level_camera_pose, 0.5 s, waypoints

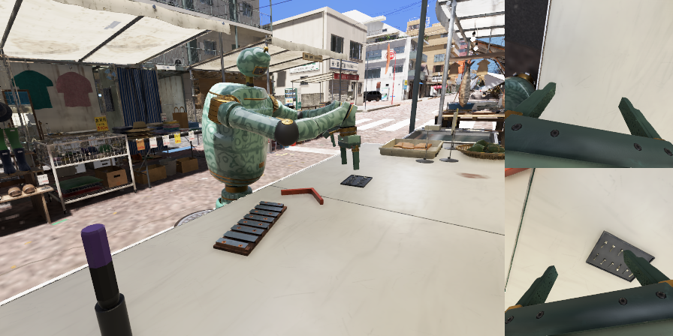R 387 274 1036, 9 100 -5, -4 5 100, 109. L 521 271 1506, 19 98 -9, 78 -20 -59, 105. Base. Camera 374, -1 25 97, 100 5 0
R597569509509600495496505600109 L630568626519598491578480441105 B500500500

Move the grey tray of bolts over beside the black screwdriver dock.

R610577524503600499440503580109
